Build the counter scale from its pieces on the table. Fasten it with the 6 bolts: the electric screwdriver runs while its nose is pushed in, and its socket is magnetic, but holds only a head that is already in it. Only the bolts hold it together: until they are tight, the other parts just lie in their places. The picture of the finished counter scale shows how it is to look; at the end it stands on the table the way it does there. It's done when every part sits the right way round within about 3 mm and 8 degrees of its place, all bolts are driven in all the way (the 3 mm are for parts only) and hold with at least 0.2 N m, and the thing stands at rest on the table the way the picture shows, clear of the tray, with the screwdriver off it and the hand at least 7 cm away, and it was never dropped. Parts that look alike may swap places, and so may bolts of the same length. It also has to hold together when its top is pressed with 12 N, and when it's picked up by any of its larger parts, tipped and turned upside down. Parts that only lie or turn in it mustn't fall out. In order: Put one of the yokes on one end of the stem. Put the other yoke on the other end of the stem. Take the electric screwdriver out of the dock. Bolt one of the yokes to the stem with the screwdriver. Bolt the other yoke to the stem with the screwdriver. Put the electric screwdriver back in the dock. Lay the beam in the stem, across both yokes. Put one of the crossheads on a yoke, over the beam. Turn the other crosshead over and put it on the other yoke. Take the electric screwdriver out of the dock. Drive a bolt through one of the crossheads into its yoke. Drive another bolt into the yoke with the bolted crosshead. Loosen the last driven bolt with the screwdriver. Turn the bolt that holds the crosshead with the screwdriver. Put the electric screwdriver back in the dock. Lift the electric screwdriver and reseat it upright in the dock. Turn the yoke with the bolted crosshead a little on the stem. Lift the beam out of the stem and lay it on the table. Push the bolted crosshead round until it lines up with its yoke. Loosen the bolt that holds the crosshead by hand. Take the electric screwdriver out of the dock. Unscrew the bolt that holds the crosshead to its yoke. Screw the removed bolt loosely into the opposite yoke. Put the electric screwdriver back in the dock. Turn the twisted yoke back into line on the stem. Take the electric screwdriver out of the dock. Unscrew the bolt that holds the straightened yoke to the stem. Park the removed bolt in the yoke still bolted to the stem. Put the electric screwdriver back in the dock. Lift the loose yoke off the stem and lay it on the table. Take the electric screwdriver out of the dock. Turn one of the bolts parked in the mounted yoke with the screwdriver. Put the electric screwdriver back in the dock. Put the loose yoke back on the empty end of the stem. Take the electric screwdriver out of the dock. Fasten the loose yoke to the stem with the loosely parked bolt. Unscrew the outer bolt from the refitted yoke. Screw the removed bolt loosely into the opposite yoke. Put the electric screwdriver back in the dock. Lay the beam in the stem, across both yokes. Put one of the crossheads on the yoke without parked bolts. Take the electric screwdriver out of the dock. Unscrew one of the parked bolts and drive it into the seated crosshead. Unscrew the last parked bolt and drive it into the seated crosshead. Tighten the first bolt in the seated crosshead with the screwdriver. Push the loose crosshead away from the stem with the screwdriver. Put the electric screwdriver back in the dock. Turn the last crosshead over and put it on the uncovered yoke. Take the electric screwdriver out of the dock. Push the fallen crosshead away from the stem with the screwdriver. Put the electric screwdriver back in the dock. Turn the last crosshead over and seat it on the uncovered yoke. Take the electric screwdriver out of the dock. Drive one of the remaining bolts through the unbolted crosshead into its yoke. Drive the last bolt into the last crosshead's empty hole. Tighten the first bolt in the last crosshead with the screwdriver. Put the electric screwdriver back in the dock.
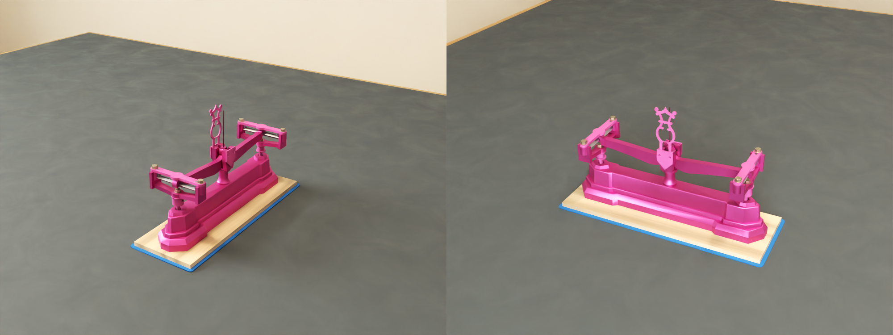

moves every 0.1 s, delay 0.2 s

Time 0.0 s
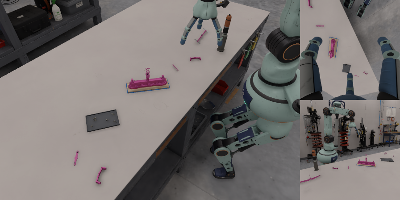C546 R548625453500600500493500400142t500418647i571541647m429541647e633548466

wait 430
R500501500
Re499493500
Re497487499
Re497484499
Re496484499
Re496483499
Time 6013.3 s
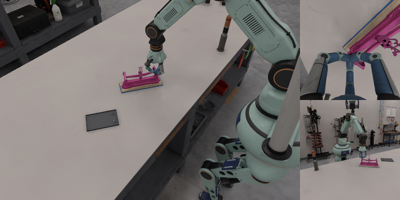C546 R506693477503600500448502585000t500493632i505503631m495502631e558571445

hold
hold
hold
hold
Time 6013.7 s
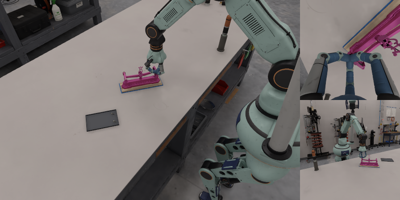C546 R506693477503600500448502585000t500493632i505503631m495502631e558571445

hold
hold
hold
hold
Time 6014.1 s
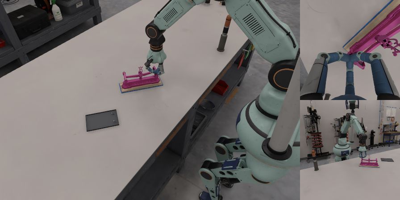C546 R506693477503600500448502585000t500493632i505503631m495502631e558571445

hold
hold
hold
hold
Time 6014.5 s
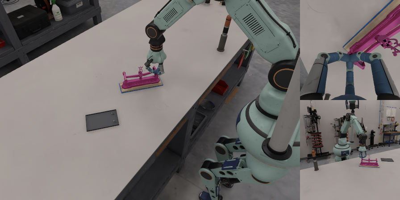C546 R506693477503600500448502585000t500493632i505503631m495502631e558571445

hold
hold
hold
R500501500499500500500
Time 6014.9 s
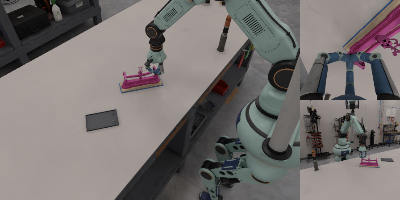C546 R506693477503600500448502585000t500493632i505503631m495502631e558571445

hold
R500502500499500499500
R500502500498500499500
hold
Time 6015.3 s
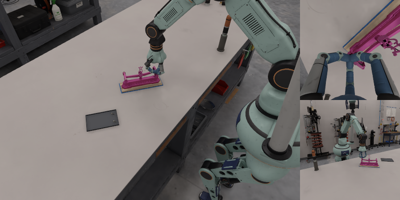C546 R506693477504600499448503585000t500493632i505503631m495502631e558571445

hold
R500502500
hold
hold
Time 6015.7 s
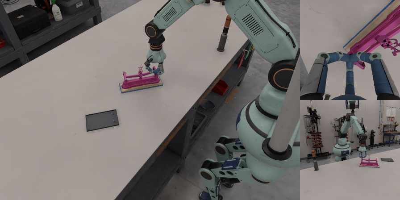C546 R506693477504600497448505585000t500493632i505503631m495502631e558571445

hold
hold
hold
hold
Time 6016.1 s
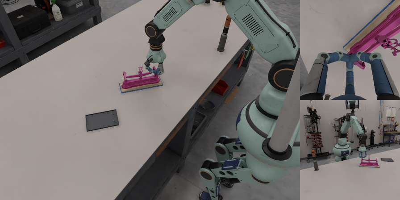C546 R506693477504600497448505585000t500493632i505503631m495502631e558571445

hold
hold
hold
hold
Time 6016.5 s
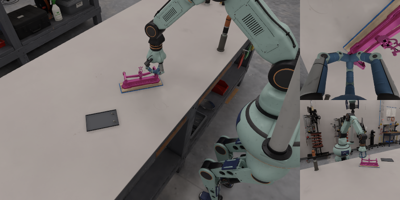C546 R506693477504600497448505585000t500493632i505503631m495502631e558571446

hold
hold
hold
hold
